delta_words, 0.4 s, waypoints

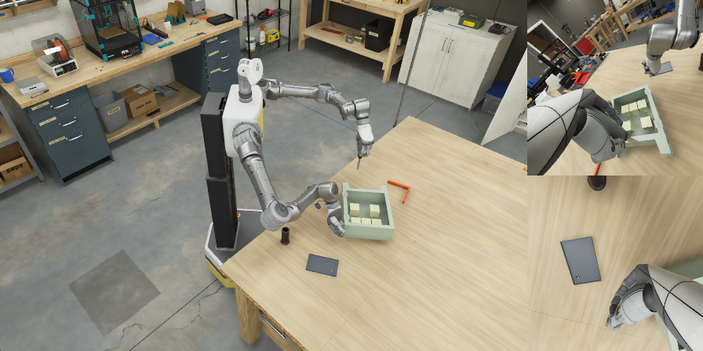R 355 1413 1105, 47 40 -79, -11 91 39, 0, tips 19 45 122, 20 56 123, 7 48 69, -11 46 61. L 482 1215 1489, 0 100 8, -27 -7 96, 21, tips 16 -31 133, 27 -67 134, 7 -70 134, -11 -46 60. Base. Camera 1554, -1 68 74, 100 1 0

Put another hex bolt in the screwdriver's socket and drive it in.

R right 20 up 17 away 95 tipaway 10 cw 4 tipright 25t500505498i501496498m500500500r500500500 L left 45 up 6 near 40 ccw 2 close 14t492466485i497512496m499518491r500501500 B500500500
